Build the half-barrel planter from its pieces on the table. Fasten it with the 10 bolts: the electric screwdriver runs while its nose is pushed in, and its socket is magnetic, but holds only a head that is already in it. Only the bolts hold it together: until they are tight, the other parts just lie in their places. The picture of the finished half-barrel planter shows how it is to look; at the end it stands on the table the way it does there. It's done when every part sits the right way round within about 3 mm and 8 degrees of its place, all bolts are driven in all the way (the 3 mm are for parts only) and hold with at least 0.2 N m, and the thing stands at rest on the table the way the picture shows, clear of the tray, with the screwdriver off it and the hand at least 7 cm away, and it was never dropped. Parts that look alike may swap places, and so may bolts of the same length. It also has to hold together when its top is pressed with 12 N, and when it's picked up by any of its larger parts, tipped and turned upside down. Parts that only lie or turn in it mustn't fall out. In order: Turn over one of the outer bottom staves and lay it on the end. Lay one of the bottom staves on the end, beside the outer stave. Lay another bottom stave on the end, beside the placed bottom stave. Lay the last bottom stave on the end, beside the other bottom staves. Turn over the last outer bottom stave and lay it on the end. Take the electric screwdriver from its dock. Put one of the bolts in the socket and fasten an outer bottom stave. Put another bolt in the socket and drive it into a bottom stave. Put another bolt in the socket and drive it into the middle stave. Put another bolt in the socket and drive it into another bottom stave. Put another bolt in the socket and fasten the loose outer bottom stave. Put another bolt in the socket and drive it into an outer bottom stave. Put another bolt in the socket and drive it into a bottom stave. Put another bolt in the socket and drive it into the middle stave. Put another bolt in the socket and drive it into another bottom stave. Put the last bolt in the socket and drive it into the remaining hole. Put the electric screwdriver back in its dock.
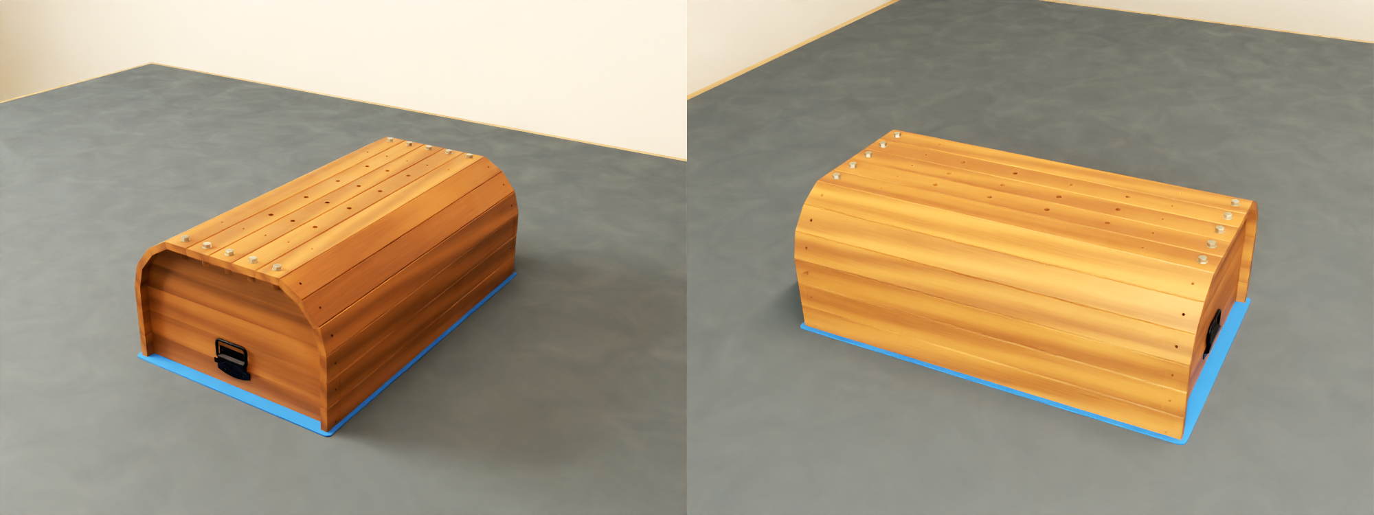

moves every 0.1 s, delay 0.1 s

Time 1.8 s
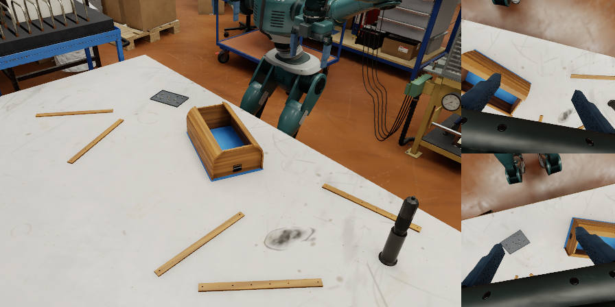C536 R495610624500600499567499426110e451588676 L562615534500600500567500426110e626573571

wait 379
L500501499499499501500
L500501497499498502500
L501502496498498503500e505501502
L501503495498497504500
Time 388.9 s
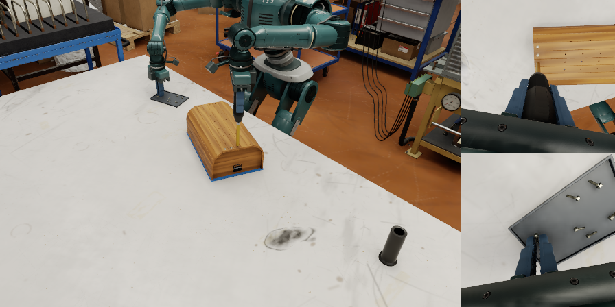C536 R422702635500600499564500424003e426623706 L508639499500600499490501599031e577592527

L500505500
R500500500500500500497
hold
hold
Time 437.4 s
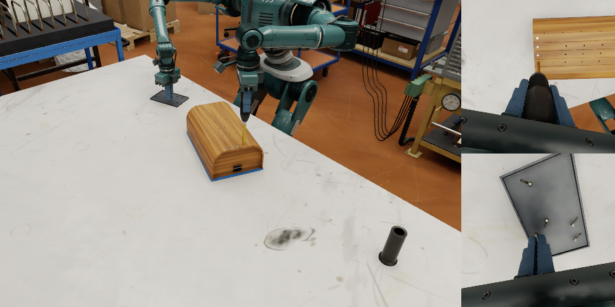C536 R435696617502600498555501584002e422603682 L513639501500600499490501599031e583592527

R504487493488473494500 L499490503
R506488491484467493500 L497487507
R507488489481463494500 L493487512
R507487487478461496500 L487485521500501500500
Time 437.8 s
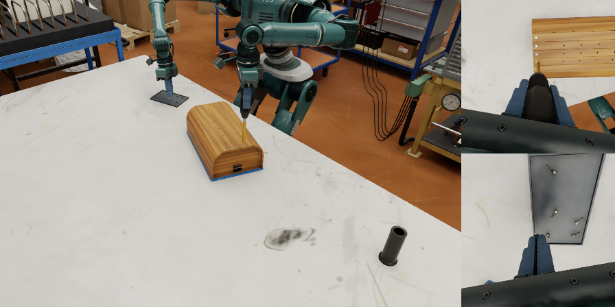C536 R437691614513598484522512597002e422604690 L513636502500600500490500599031e583591527

R507487487476460498500 L480484530500503500500
R508487488474461500500 L475484537500505500500
R509487487472463502500 L472486542500507500500e478488504
R509488487470464504500e503517514 L471489544500508500500
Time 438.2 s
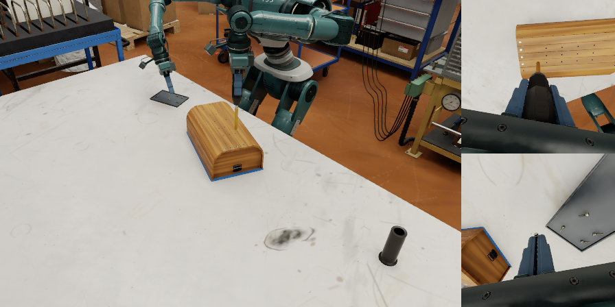C536 R440685609531588465470544585002e423609698 L505630514500600499494501600031e578588527

R509489486467464506500 L471490543500508500500
R509488484464466508500 L471491544501509500500
R510489486464470509500 L470494545500510500500
R509488486463473511500 L469496547500511500500
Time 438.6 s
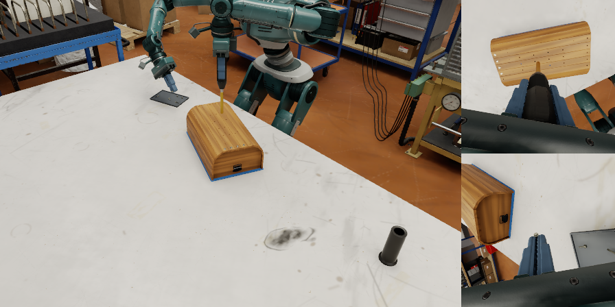C536 R444681604545573449437566540002e424617703 L494627529500600499504501600031e567584530

R509489487462475513500 L468497548500511500500e464490511
R509489487462478514500 L468497548500511500500
R509489487461481515500 L469497548500511500500
R509490487461484515500 L469498548501510501500
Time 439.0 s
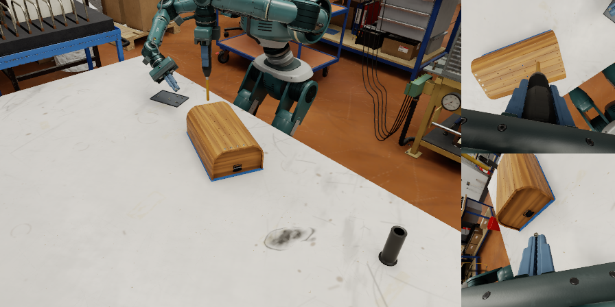C536 R448675598558548434422555472002e428628705 L480625552501600499522501598031e552580534

R509490487463487514500 L468498548501510501500
R509490488469490512500 L469499547500509500500
R509490490476493510500 L471501545500507500500
R507491491484496507500 L474503539500505501500
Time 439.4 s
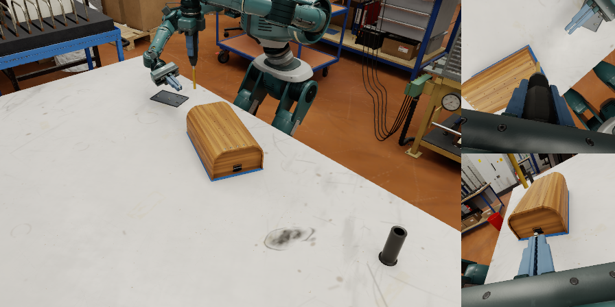C536 R451671592564524427423515438002e432640703 L466625572500600500536500593031e535579543

R506493492492498504500 L479504532500503501500
R505495494497499501500 L484504524
R503497496 L490504517
R502498498 L494502509
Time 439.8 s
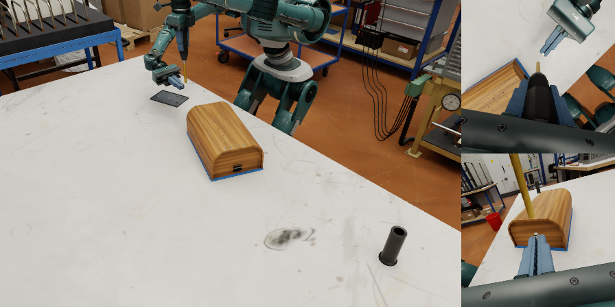C536 R453668589566517427425500433002e434644701 L458626585500600499540500592031e524579553

L498500503
hold
hold
hold
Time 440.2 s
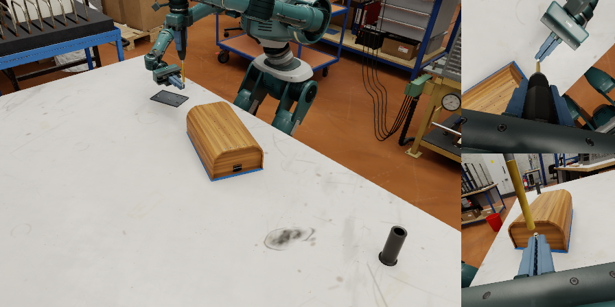C536 R454668589566517427426500433002e434644700 L456627588500600500540501592031e522580554

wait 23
R501499499
R502498499
R504497499
R504497499
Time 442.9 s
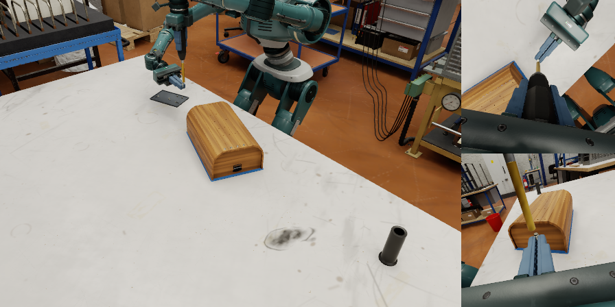C536 R455667588566517427426500433002e434644700 L456627588500600500540501592031e522580554

R503496499
R501496500
R500497501
R500497501
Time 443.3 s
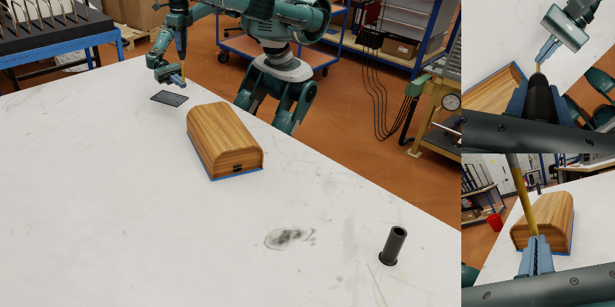C536 R456666588566517427426501433002e433643701 L456627588500600500540501592031e522580554

hold
R500498500 L500499500500498500500
L500500500500481500500e501494502
L501500500500460500500
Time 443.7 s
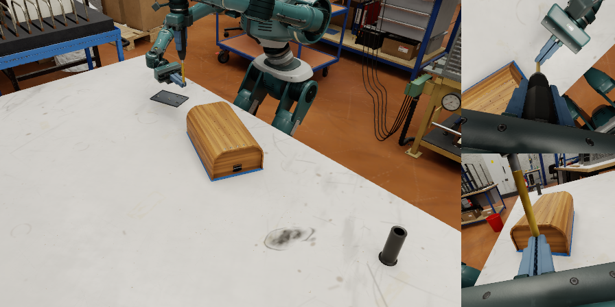C536 R456665588566517427426500433002e433643701 L456627588500600500537500593031e522580554

L501500500500449500500
L500500500500446499500
L500500500500445499500
L500500500500449500500
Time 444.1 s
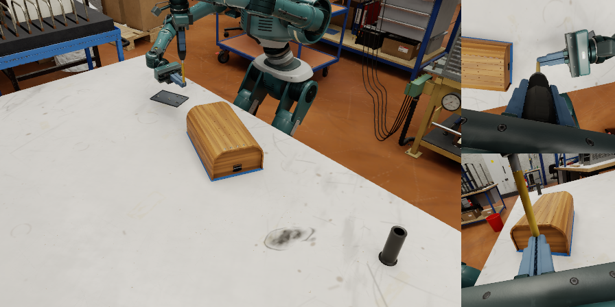C536 R456665588566517427426500433001e433643701 L456627588500600500465500594031e523576555

L501500500500482500500
L501499500500521500500
L500500500500542500500
L500500500500543500500
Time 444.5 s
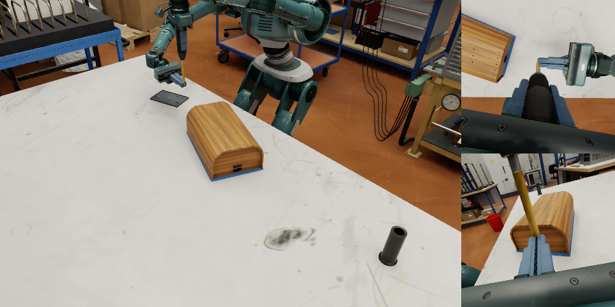C536 R456665588566517427426500433001e433643701 L456627588500600500450500587031e524575555

L500500500500528500500
hold
R500499500499500500500
hold
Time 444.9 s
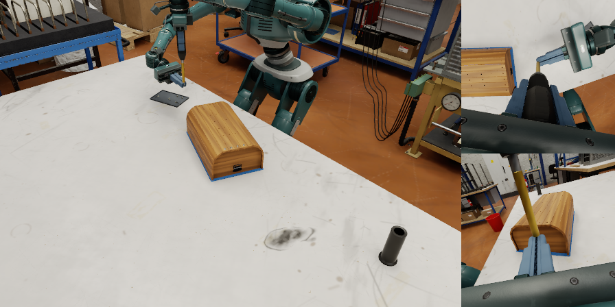C536 R456665588566517427426500433001e433643701 L456627588500600500489500599031e523577555

hold
hold
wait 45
R500500500500500500514
R500500500500500500511
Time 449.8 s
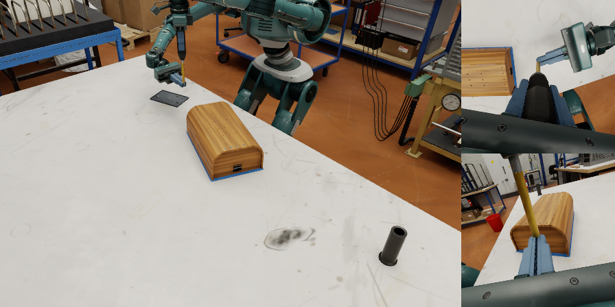C536 R456665588566516427426500433001e433643701 L456627588500600500489500599031e523577555

hold
hold
hold
R500501501
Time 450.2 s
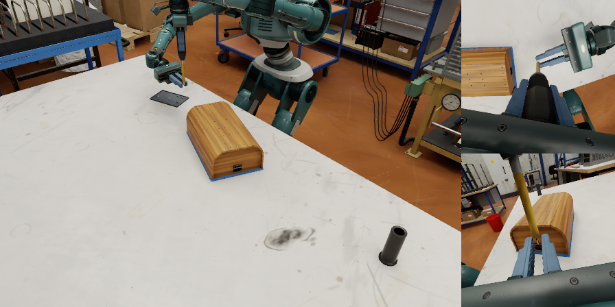C536 R456665588566516427426500433012e433643701 L456628588500600500489500599031e523578555

R498501503
R495501505
R492502507500500500497 L501499499
R491502510 L504499495
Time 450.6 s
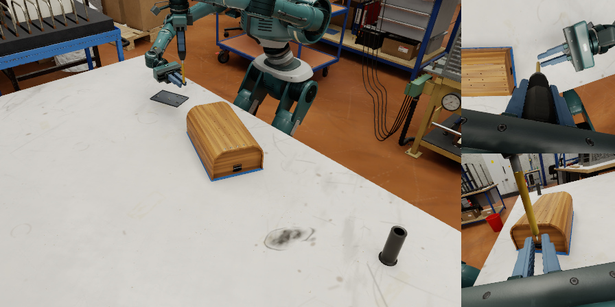C536 R455665589566516427426500433012e433643702 L456628588500600500489500599031e523578555

R490501512502500500500 L509499489
R490501512505501498500 L515500480
R490501512509502496500 L520500472e523498481
R491503512514504493500e494484509 L524500466
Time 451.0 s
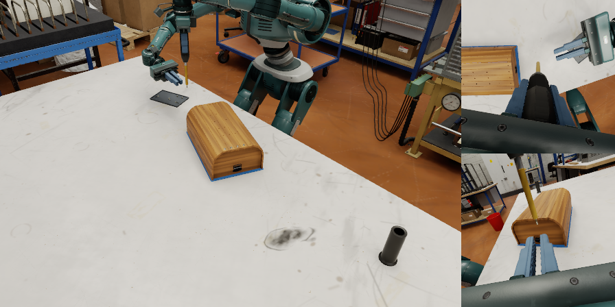C536 R450666594566519427425504434009e433641705 L460628582500600500489500599031e527578551

R492504511521506491500 L527499462
R493505511530509487500 L531499457
R493508512536512484500 L533499455
R492508513538516483500 L532498456
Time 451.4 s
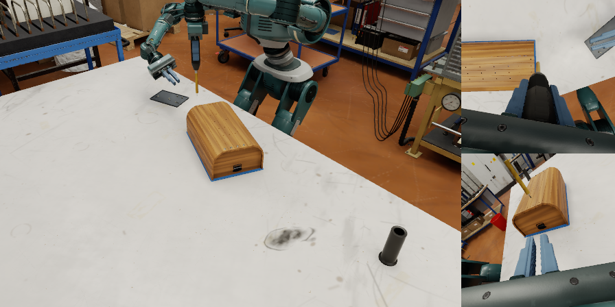C536 R447668599563531429422532445009e430633708 L470628568500600500489500599031e541578540

R492509513538519484500 L532498457
R492510513538521484500 L533498455
R493511513537523485500 L533499455
R494510512535525487500 L532500457
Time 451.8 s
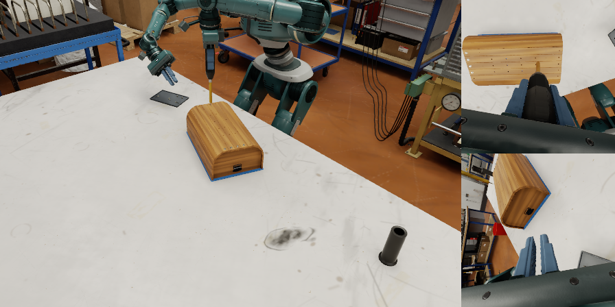C536 R444672604555556438429570501009e427623710 L486628547500600500489500599031e557581532

R494510512533526489500 L531500459e534505493
R493511512533529489500 L531499458
R493511512532532490500 L532499456
R493511511531534492500 L533500455500501500500
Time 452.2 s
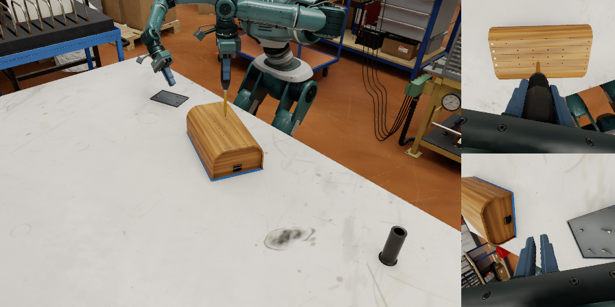C536 R441676609544575450453566559009e426615709 L499628529500600500489500599031e572583529

R494511511530535494500e495482488 L532502456
R494512512528537495500 L529504460e521506500
R493512512526538497500 L525507465
R494511511524538499500 L520508471
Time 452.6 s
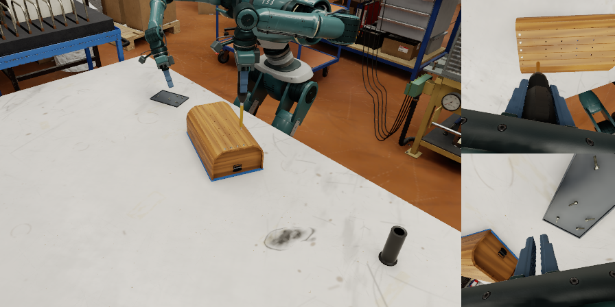C536 R439681613531588464492540591009e424608704 L511629513500600500490500599031e583588528

R495512511522539501500 L515512479
R495512510520540503500 L509511487
R495512510518540505500 L504508494
R495512509516537506500 L501504498
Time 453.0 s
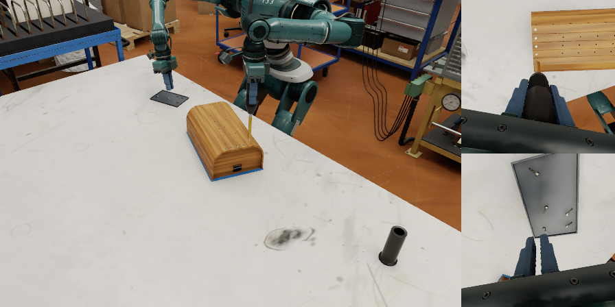C536 R436686618513598484551507586009e423604697 L517634503500600500490500599031e587590528

R496513508513532505500 L500503499
R497514507509524504500 L500501500
R498514505505516504500
R499514504503508502500
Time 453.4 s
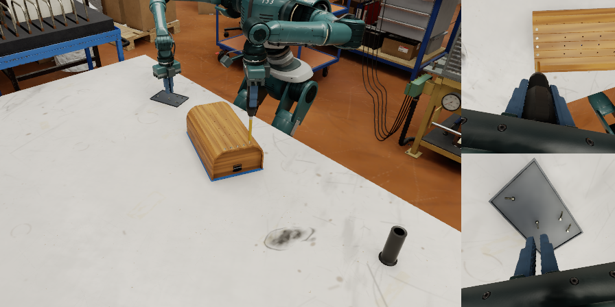C536 R434692622502600498581500559009e422604690 L518636503500600500490500599031e588591528

R500514502
R500513501500501500500
R500510500
R500507500
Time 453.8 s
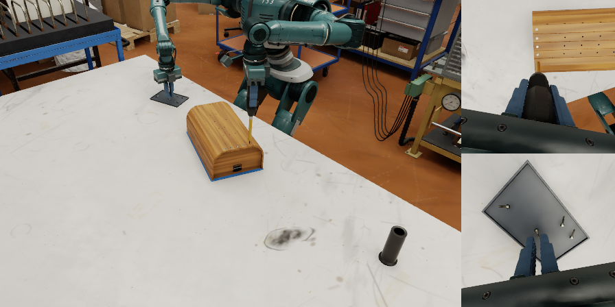C536 R434698622501600499584499555009e422606688 L517636503500600500490500599031e588591528

R499504499
hold
hold
hold
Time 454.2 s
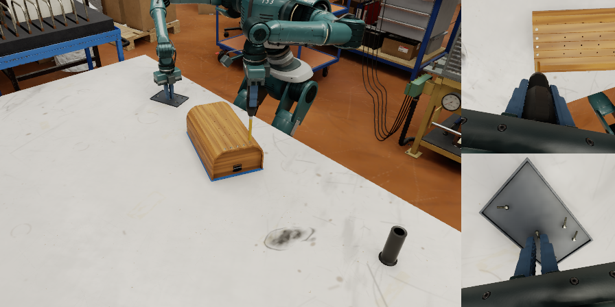C536 R434699622501600499584500555009e422607687 L517636503500600500490500599031e588591528

hold
hold
hold
hold
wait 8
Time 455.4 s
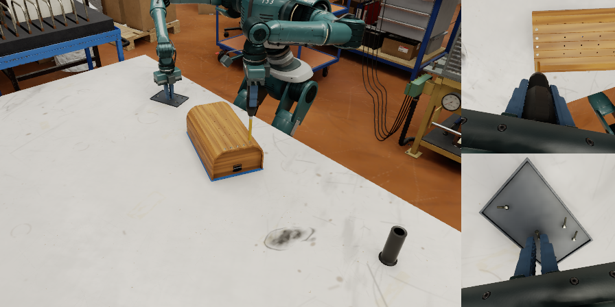C536 R434699622501600499584500555009e422607687 L517636503500600500490500599031e588591528

hold
hold
hold
hold
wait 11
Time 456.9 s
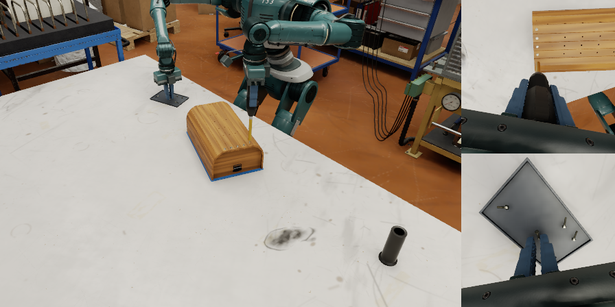C536 R434699622501600499584500555009e422607687 L517636503500600500490500599031e588591528

hold
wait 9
L501500500
hold
L501501500
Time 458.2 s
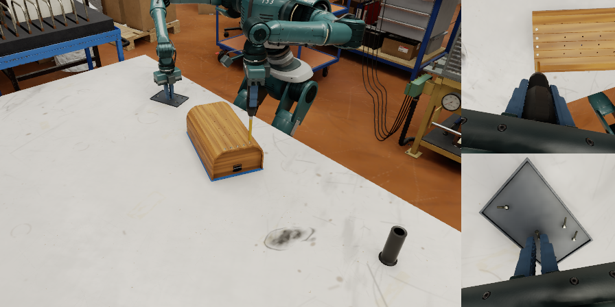C536 R434699622501600499584500555009e422607687 L518636503500600500490500599031e588591528

L501501501
L501501500
L501501500
hold
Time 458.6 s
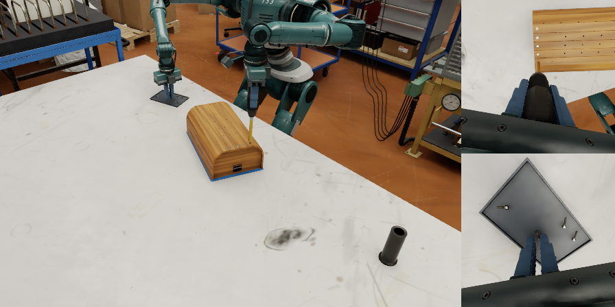C536 R434699622501600499584500555009e422607687 L518637503500600500490500599031e588591528

hold
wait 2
L500499500500500499500
hold
hold
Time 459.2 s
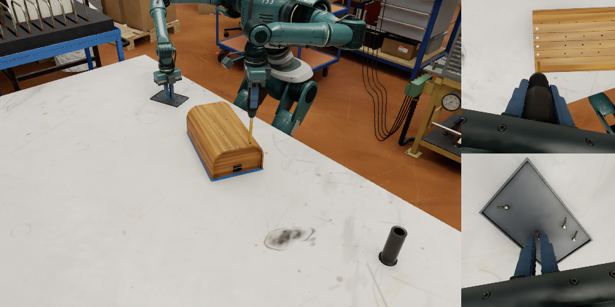C536 R434699622501600499584500555009e422607687 L518637503500600500490500599031e588591528

hold
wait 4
L501501501
hold
L501502500
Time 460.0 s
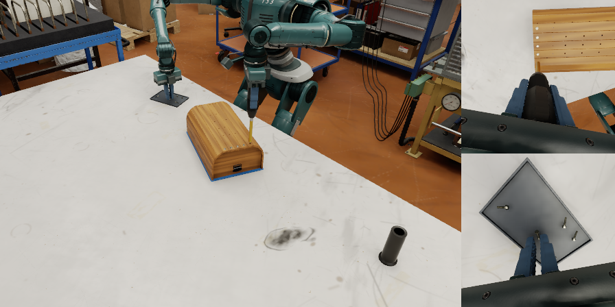C536 R434699622501600499584500555009e422607687 L518637503500600500490500599031e588591528

L500501500
L500502500
hold
hold
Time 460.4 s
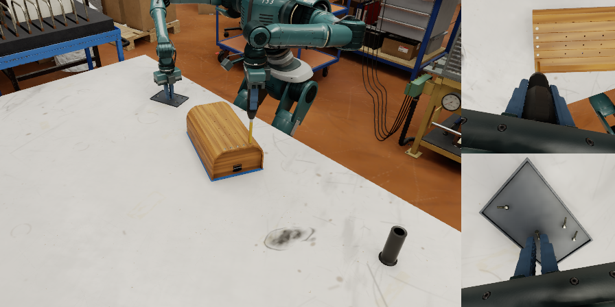C536 R434699622501600499584500555009e422607687 L518638503500600500490500599031e588592528

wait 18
L501501501
R501501501 L501503501
R501503501 L501504500
R501505500 L501505500
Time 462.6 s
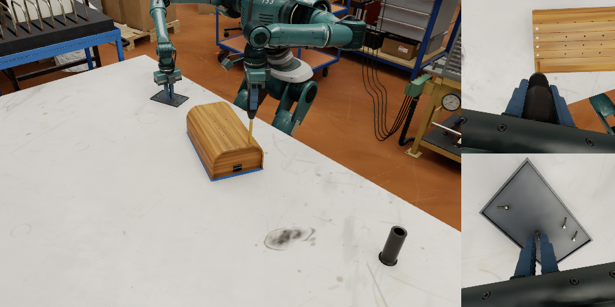C536 R434699622501600499584500555009e422607687 L518638503500600499490501599031e589592528

R501505500 L501505500
R501504500
R500503500
hold
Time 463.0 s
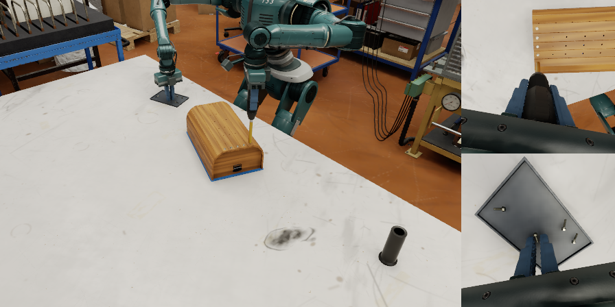C536 R434701622501600499584500555009e422608687 L518639503500600499490501599031e589592528

L501504499
R501500499500500500497
hold
L501504500
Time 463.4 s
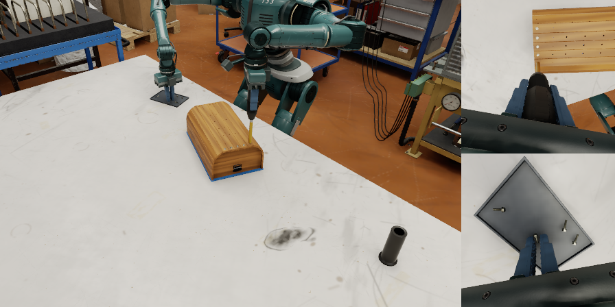C536 R434702622501600499584500555009e422609687 L518639503500600499490500599031e589592528

R500500500500500500497
hold
hold
R500500500500500500505
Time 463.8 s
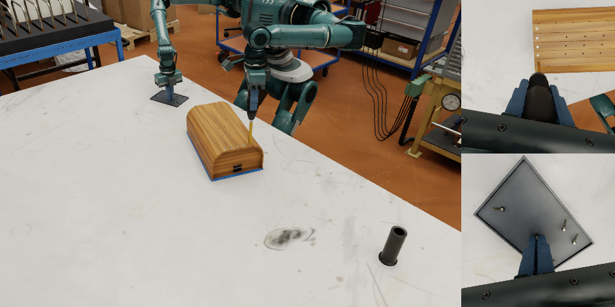C536 R435702622501600499584500555002e422609687 L518639503500600499490501599031e589592528

hold
L501504500
hold
L501505500
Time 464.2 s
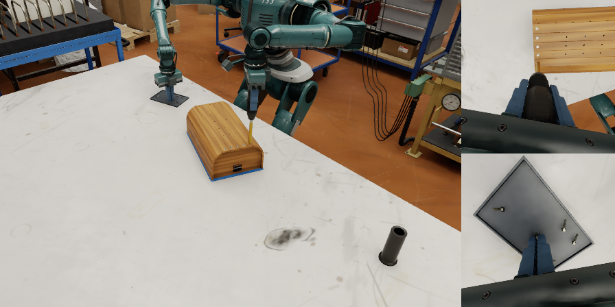C536 R435702622501600499584500555002e422609687 L518639503500600499490501599031e589592528

hold
hold
hold
hold
